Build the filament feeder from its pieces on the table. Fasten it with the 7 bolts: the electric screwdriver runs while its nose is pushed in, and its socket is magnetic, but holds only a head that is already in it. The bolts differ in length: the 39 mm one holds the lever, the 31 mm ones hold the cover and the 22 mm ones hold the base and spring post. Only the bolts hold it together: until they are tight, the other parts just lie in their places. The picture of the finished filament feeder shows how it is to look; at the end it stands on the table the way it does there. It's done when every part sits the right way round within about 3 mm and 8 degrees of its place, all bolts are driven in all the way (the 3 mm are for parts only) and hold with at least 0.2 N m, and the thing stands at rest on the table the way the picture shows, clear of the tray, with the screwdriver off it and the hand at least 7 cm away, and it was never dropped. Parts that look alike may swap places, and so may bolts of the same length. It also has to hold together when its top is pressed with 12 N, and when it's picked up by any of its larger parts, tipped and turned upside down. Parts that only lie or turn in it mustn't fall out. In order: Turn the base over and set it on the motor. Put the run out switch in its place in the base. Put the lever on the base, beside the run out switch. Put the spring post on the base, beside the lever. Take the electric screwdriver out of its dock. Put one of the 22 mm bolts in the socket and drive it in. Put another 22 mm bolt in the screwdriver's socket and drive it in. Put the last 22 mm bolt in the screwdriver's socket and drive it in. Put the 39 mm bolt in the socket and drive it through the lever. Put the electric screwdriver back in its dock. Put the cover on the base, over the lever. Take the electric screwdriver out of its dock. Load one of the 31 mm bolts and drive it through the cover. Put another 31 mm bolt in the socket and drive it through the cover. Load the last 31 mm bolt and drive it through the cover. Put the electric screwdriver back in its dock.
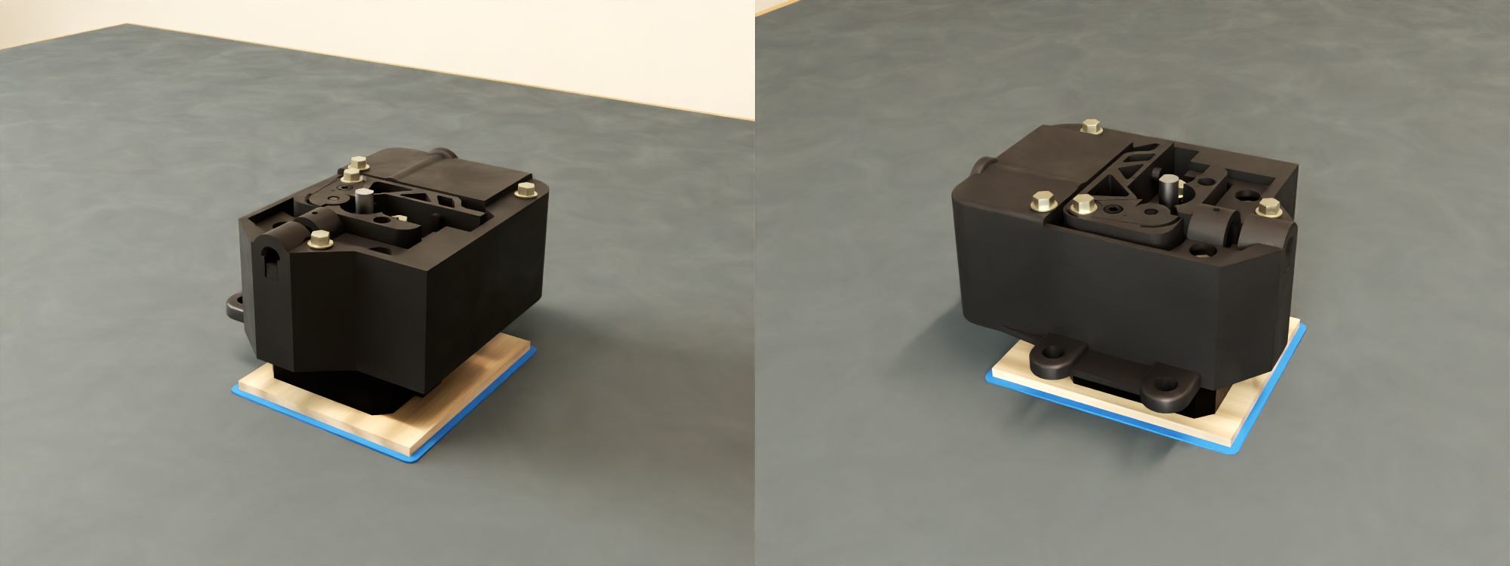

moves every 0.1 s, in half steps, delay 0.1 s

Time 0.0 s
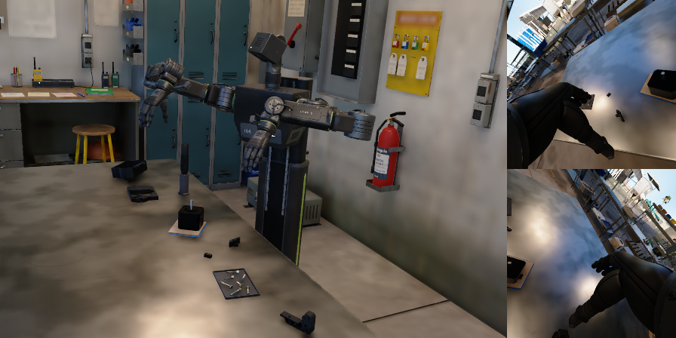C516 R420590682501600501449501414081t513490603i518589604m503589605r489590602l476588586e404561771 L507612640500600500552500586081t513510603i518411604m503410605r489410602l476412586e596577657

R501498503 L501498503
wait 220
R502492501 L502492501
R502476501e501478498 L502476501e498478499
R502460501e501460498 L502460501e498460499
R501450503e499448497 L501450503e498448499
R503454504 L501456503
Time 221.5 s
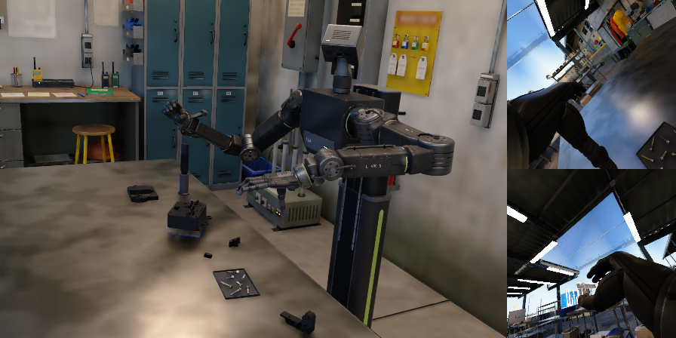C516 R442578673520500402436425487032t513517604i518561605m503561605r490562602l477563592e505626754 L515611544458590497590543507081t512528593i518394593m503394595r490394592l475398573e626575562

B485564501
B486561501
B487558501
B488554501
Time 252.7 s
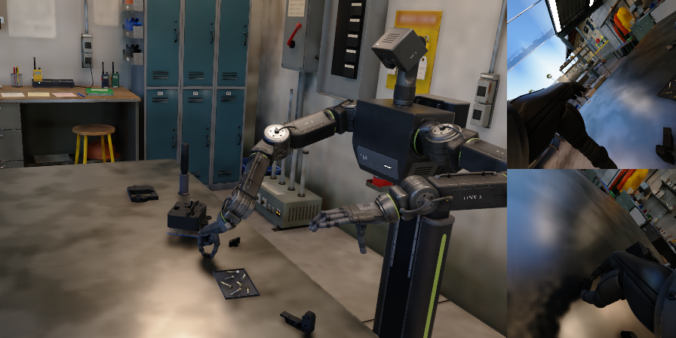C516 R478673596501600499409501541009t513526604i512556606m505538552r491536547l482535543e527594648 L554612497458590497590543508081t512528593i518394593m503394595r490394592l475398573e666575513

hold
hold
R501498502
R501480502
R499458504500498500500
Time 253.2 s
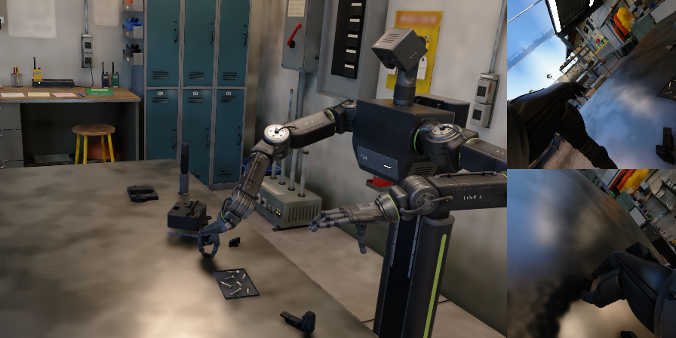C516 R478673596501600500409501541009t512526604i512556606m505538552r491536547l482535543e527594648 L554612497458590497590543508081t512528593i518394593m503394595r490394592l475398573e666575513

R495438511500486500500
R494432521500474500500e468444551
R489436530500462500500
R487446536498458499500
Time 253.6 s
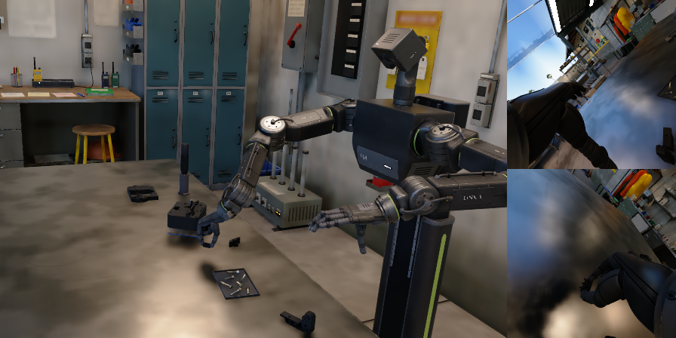C516 R477663598500600500405501532009t512526604i512556606m505538552r491536547l482535543e523588654 L554612497458590497590543508081t512528593i518394593m503394595r490394592l475398573e666575513

R486454540499454498500
R487456538499454498500
R485456537498452499500
R485458537498452499500e490462570
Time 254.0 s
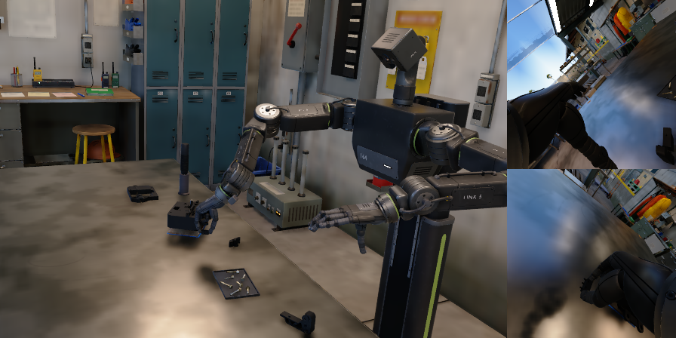C516 R474655603501600499400501506009t512526604i512556606m505538552r491536547l482535543e519579667 L554612497458590497590543508081t512528593i518394593m503394595r490394592l475398573e666575513

R485458537498452499500
R485460537498452499500
R485464537498452499500
R485470537498452499500
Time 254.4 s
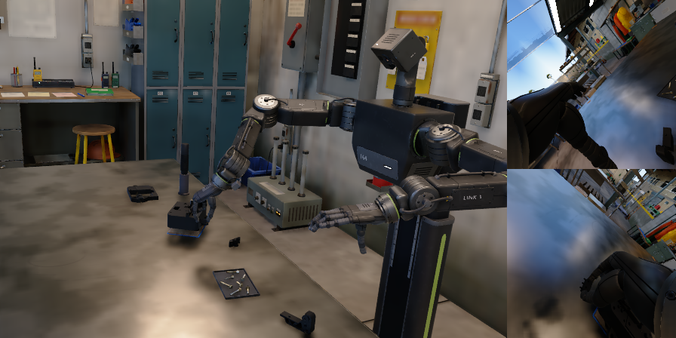C516 R471649609501600499402501478009t512526604i512556606m505538552r491536547l482535543e517573679 L554612497458590497590543508081t512528593i518394593m503394595r490394592l475398573e666575513

R486474540500452500500
R487478538500452500500
R487480538498452499500
R485482537498454499500t501510497e506488537
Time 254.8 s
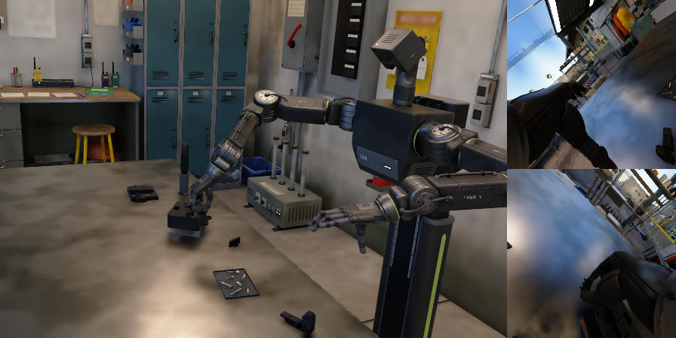C516 R469645614502600499411501455009t512526604i512556606m505538552r491536547l482535543e518571689 L554612497458590497590543508081t512528593i518394593m503394595r490394592l475398573e666575513

R485486537498454499500 Le496500499
R485488537498452499500
R485494537498452499500t501509497
R486496533498452501500
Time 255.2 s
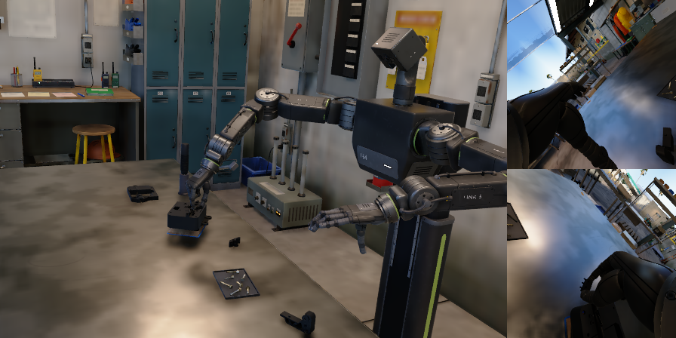C516 R466642621503600498429501430009t512526604i512556606m505538552r491536547l482535543e519570696 L554612497458590497590543508081t512528593i518394593m503394595r490394592l475398573e666575513

R486500533499452502500
R485500535500452500500
R485500535498452499500
R487502536498450499500
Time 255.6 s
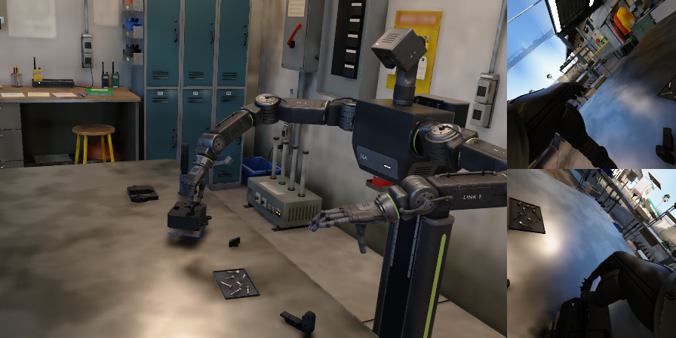C516 R463642625503600499447500415009t513526604i512556606m505538552r491536547l482535543e520575700 L554611497458590497590543508081t512528593i518394593m503394595r490394592l475398573e666575513

R487502538498450501500
R487506536498452501500
R489516530498460499500
R493526523498468499500t501509498
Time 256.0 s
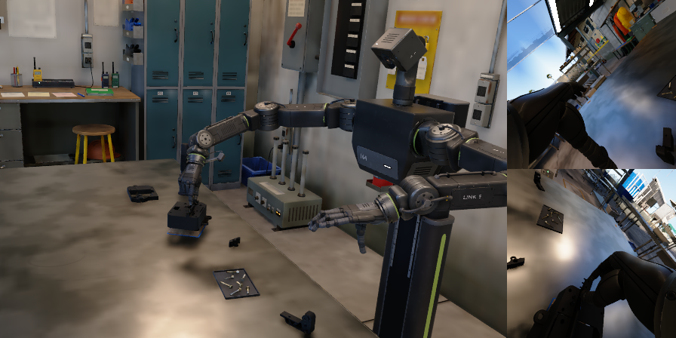C516 R460643632504600498477499403009t513526604i512556606m505538552r491536547l482535543e521581699 L554612497458590497590543508081t512528593i518394593m503394595r490394592l475398573e666575513

R495532515500480500500
R500528508
R501520504
R501512502e498500491
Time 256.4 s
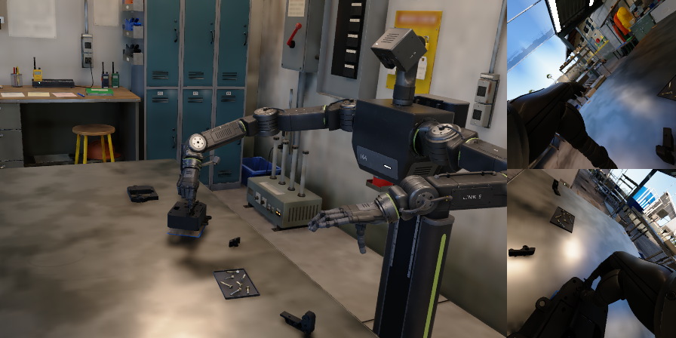C516 R459648634504600498488498401009t513526604i512556606m505538552r491536547l482535543e520586695 L554612497458591497590543508081t512528593i518394593m503394595r490394592l475398573e666575513

R501506502
hold
hold
hold
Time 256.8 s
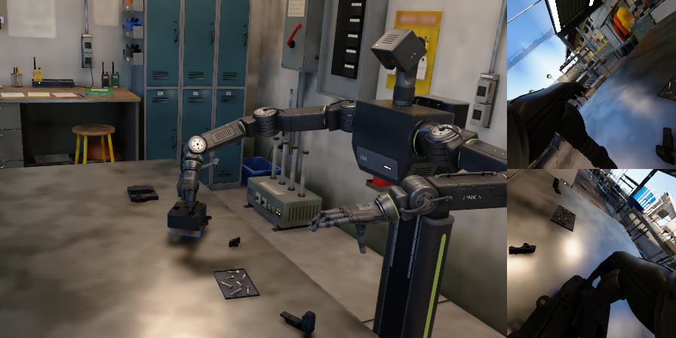C516 R459649634504600498488498401009t513526604i512556606m505538552r491536547l482535543e520586695 L554612497458591497590543508081t512528593i518394593m503394595r490394592l475398573e666576513

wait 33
Rt500509497
hold
hold
Ri502489497
Rt501509498
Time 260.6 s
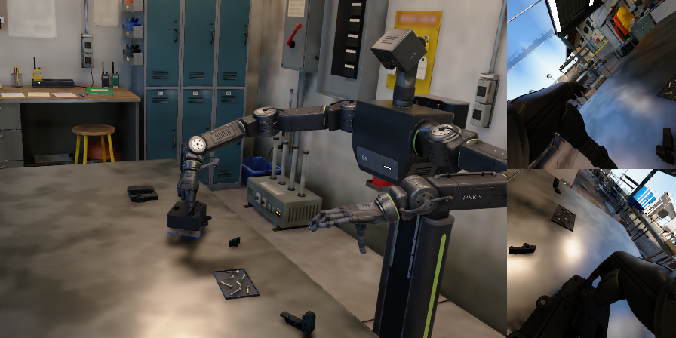C516 R459649634504600498488499401009t512526604i512556606m505538552r491536547l482535543e520586695 L554612497458590497590543508081t512528593i518394593m503394595r490394592l475398573e666576513

hold
Ri501490498
hold
hold
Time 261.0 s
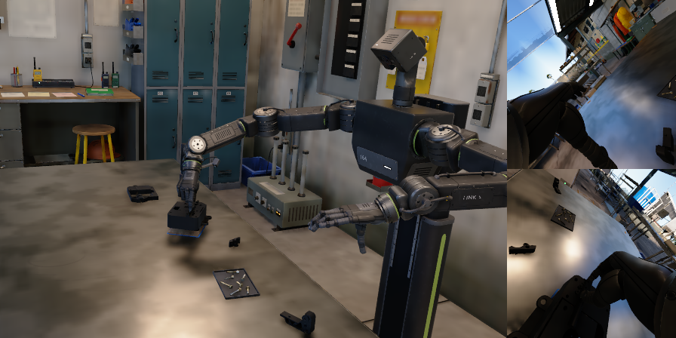C516 R459649634504600498488499401009t512525604i513556606m505538552r491536547l482535543e520586695 L554612497458591497590543508081t512528593i518394593m503394595r490394592l475398573e666576513

hold
Ri502490497
hold
hold
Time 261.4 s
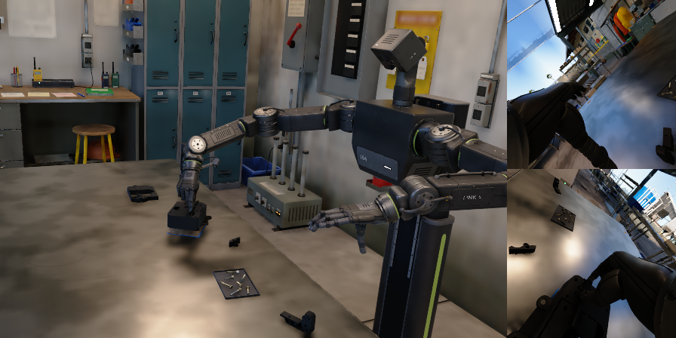C516 R459649634504600498488499401009t512525604i513556606m505538552r491536547l482535543e520586695 L554612497458590497590543508081t512528593i518394593m503394595r490394592l475398573e666576513

hold
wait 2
Rt502509498
hold
Ri501491498
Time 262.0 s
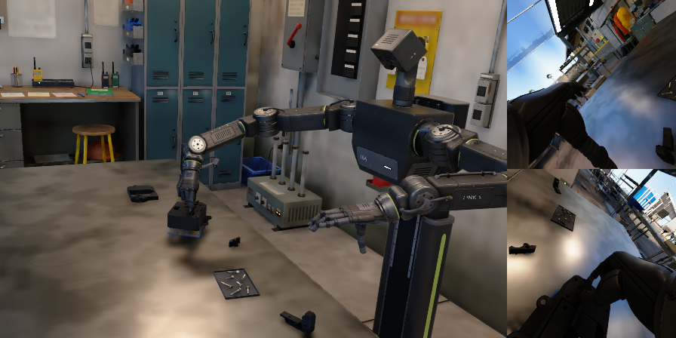C516 R459649634504600498488499401009t512525604i513556606m505538552r491536547l482535543e520586695 L554612497458590497590543508081t512528593i518394593m503394595r490394592l475398573e666576513

Rt501510497
hold
Rt501510497
hold
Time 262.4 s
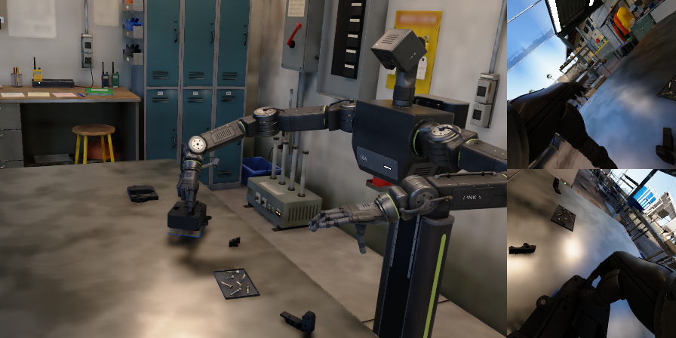C516 R459649634504600498488499401009t513525604i513556606m505538552r491536547l482535543e520586695 L554612497458590497590543508081t512528593i518394593m503394595r490394592l475398573e666576513

hold
hold
Ri501490497
hold
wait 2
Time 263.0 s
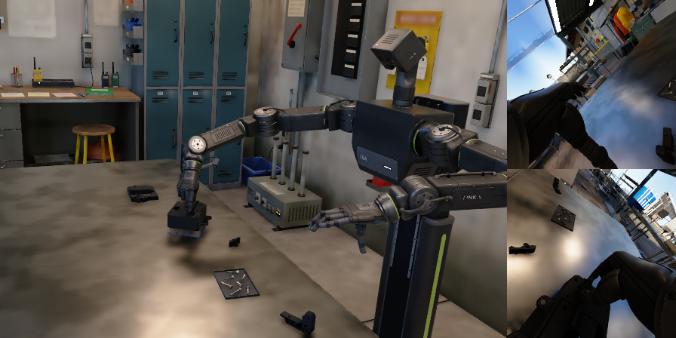C516 R459649634504600498488499401009t513525604i512556605m505538552r491536547l482535543e520586695 L554612497458590497590543508081t512528593i518394593m503394595r490394592l475398573e666576513

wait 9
Rt500509498
hold
hold
Rt500510497
hold
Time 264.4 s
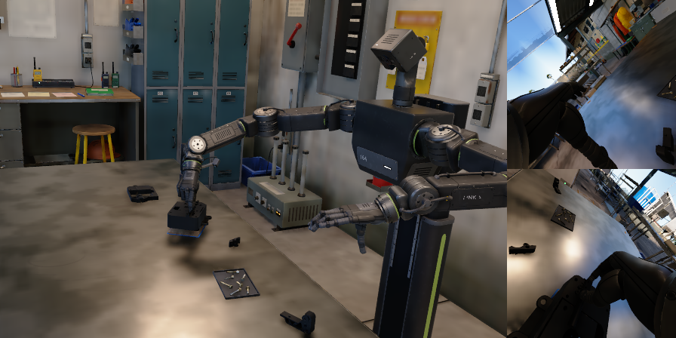C516 R459649634504600498488499401009t513525605i512556605m505538552r491536547l482535543e520586695 L554612497458591497590543508081t512528593i518394593m503394595r490394592l475398573e666576513

Rt501510497
hold
hold
hold
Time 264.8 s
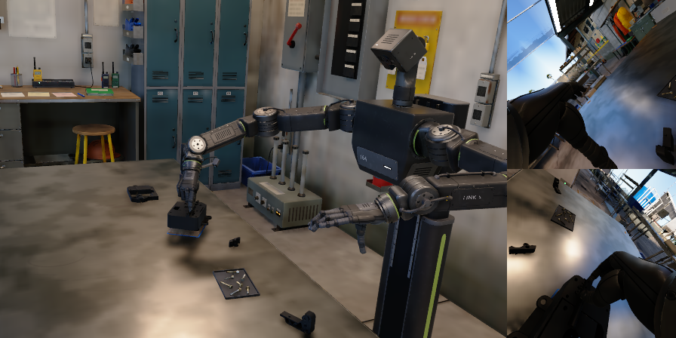C516 R459649634504600498488499401009t512525604i512556605m505538552r491536547l482535543e520586695 L554612497458590497590543508081t512528593i518394593m503394595r490394592l475398573e666576513

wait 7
R503498503501500504500
R505496504500500508500
R507496504499500510500
R505498504500500508500
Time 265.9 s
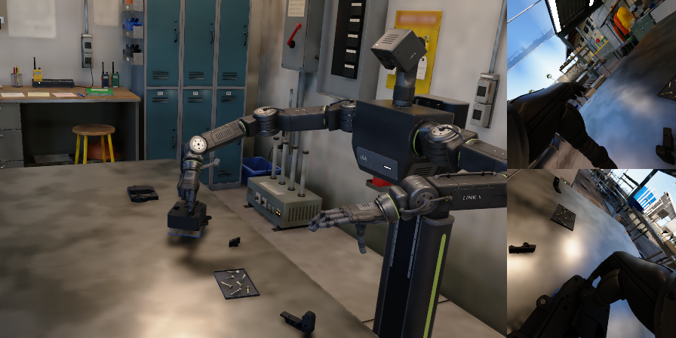C516 R459649634502600498488498401009t512525604i512556605m505538552r491536547l482535543e520585696 L554612497458591497590543508081t512528593i518394593m503394595r490394592l475398573e666576513

hold
R503502503
hold
R501502502
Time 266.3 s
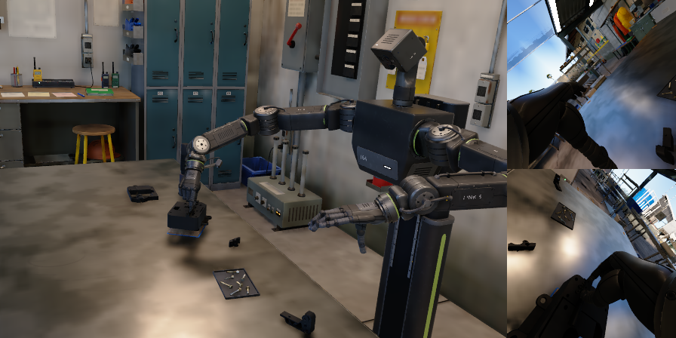C516 R460649634499600498488498401009t512525604i512556605m505538552r491536547l482535543e521585698 L554612497458590497590543508081t512528593i518394593m503394595r490394592l475398573e666576513

R502500501
hold
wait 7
Ri501491498
hold
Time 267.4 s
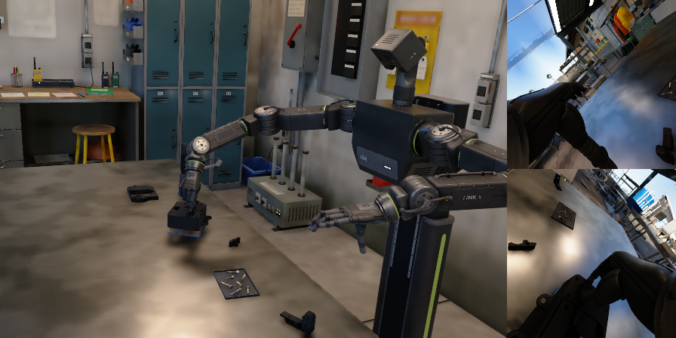C516 R460649634499600498488498401009t512525604i512556605m505538552r491536547l482535543e521585698 L554612497458591497590543508081t512528593i518394593m503394595r490394592l475398573e666576513

hold
Rt501510497
hold
hold
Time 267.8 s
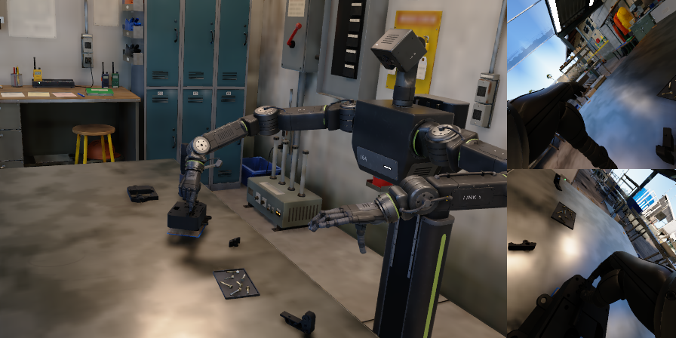C516 R460649634499600498488498401009t513526604i512556606m505538552r491536547l482535543e521585698 L554612497458591497590543508081t512528593i518394593m503394595r490394592l475398573e666576513

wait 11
Ri502490498
hold
hold
hold
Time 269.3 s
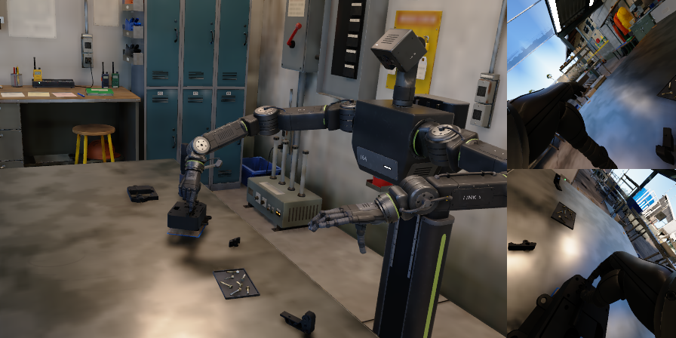C516 R460649634499600498488498401009t513526604i513557606m505538552r491536547l482535543e521585698 L554612497458591497590543508081t512528593i518394593m503394595r490394592l475398573e666576513

hold
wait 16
Rt502509497
hold
hold
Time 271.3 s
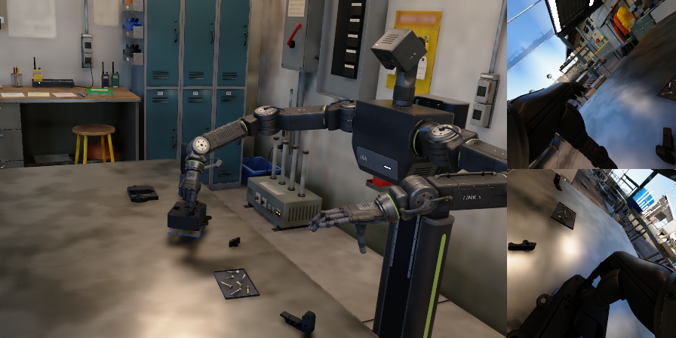C516 R460649634499600498488498401009t513526604i513557606m505538552r491536547l482535543e521585698 L554612497458590497590543508081t512528593i518394593m503394595r490394592l475398573e666576513

Rt501509498
hold
hold
Ri501490497
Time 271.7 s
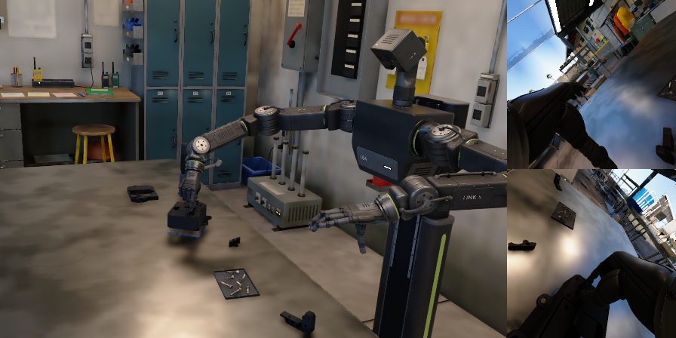C516 R460649634499600498488498401009t514526604i513556606m505538552r491536547l482535543e521585698 L554612497458591497590543508081t512528593i518394593m503394595r490394592l475398573e666576513

hold
hold
hold
hold
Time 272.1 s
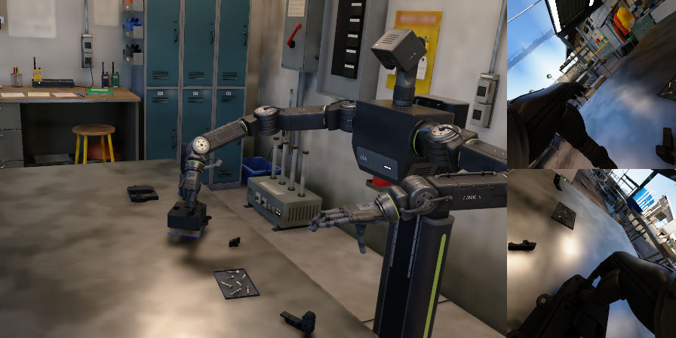C516 R460649634499600498488498401009t514525604i513556606m505538552r491536547l482535543e521585698 L554612497458590497590543508081t512528593i518394593m503394595r490394592l475398573e666576513

Rt500509497
hold
hold
hold
hold
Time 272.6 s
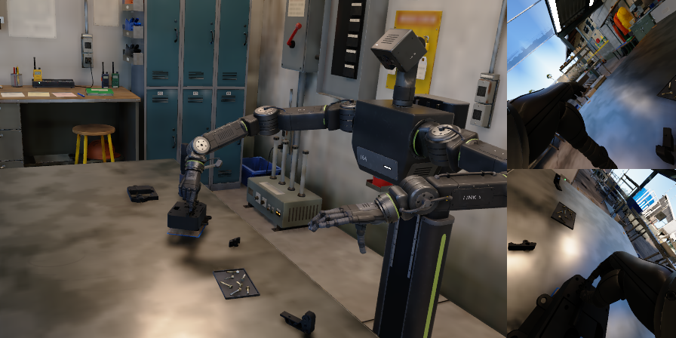C516 R460649634499600498488498401009t513525604i513556606m505538552r491536547l482535543e521585698 L554612497458591497590543508081t512528593i518394593m503394595r490394592l475398573e666576513

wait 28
R501502502499502502500
R503506503499504504500
R503508503
R503510503
R501510502
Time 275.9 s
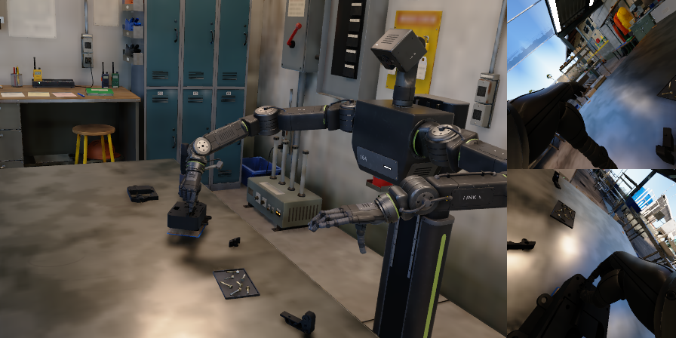C516 R460650634497600498486498401009t513525604i513556605m505538552r491536547l482535543e521585699 L554612497458590497590543508081t512528593i518394593m503394595r490394592l475398573e666576513

R502508501
R502498501
Rt501506499i501492498
hold
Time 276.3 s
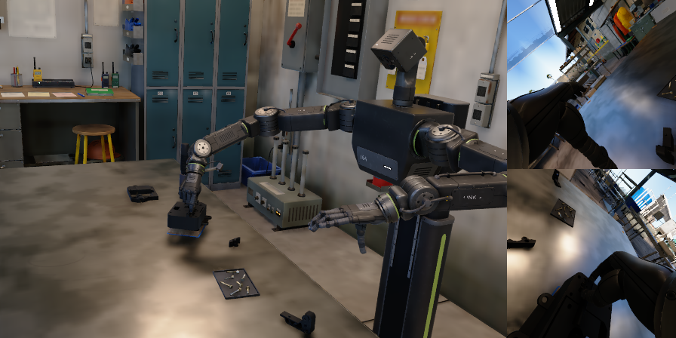C516 R460652634497600498486497401005t513528603i513553605m505538552r491536546l482535543e521586699 L554612497458591497590543508081t512528593i518394593m503394595r490394592l475398573e666576513

hold
Rt500507498
Rt500508498
hold
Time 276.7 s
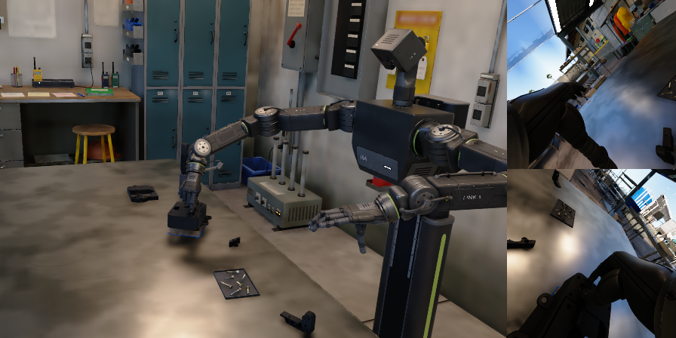C516 R460651635497600498486497401005t513528604i513552605m505538552r491536546l482535543e521586699 L554612497458590497590543508081t512528593i518394593m503394595r490394592l475398573e666576513

hold
Rt501507498
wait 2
R501500502
R501502502
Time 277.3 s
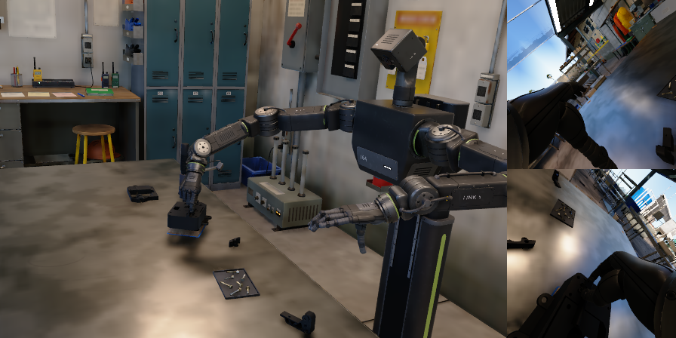C516 R460651634497600498486497401005t513528604i513552605m505538552r491536546l482535543e521586699 L554612497458591497590543508081t512528593i518394593m503394595r490394592l475398573e666576513

R501504502
R502504501
hold
R503504503
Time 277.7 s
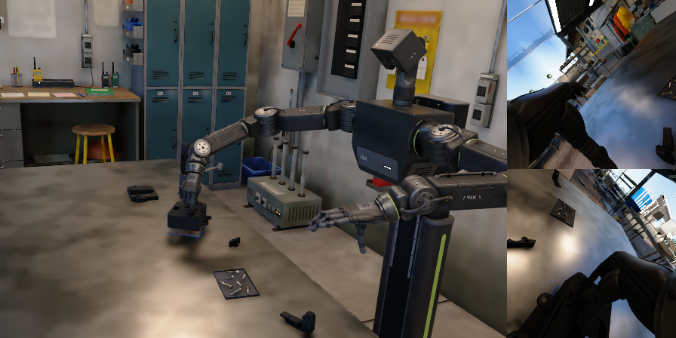C516 R460652635497600498486497401004t513528604i513553605m505538552r491536546l482535543e521586699 L554612497458590497590543508081t512528593i518394593m503394595r490394592l475398573e666576513

hold
R501502502
R502502501i501491498
R502502501
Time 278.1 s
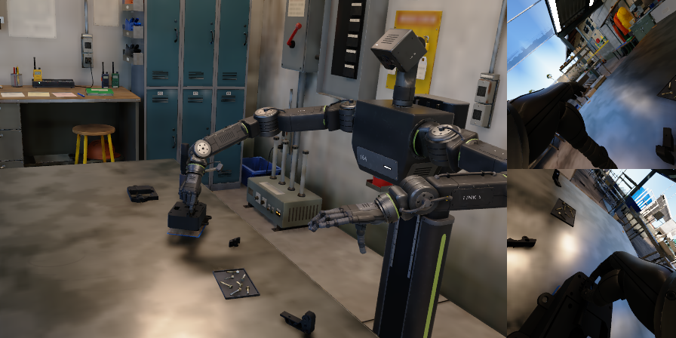C516 R460652635497600498486497401005t513528604i513553605m505538552r491536546l482535543e521587699 L554612497458591497590543508081t512528593i518394593m503394595r490394592l475398573e666576513

hold
hold
hold
hold
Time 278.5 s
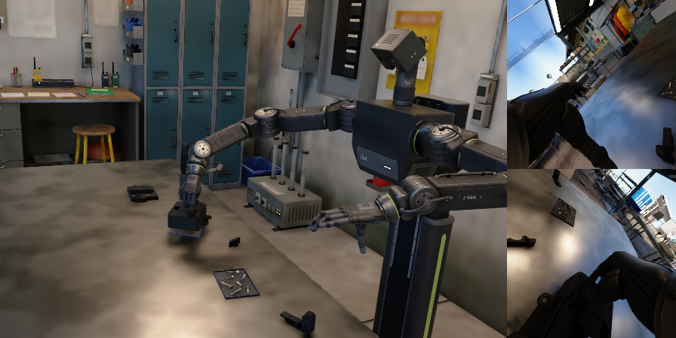C516 R460653634497600498486497401004t513528604i513552605m505538552r491536546l482535543e521587699 L554612497458590497590543508081t512528593i518394593m503394595r490394592l475398573e666576513

hold
Re512554502
hold
Rt501509498
hold
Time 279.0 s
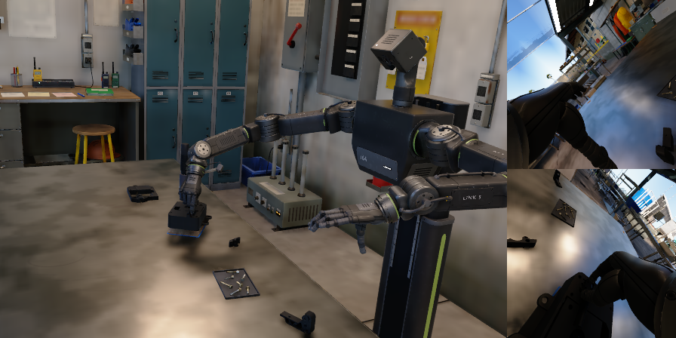C516 R460653634497600498487497401005t513527604i513551605m505538552r491536546l482535543e522592699 L554612497458591497590543508081t512528593i518394593m503394595r490394592l475398573e666576513

hold
Ri502491497
hold
Ri501491497
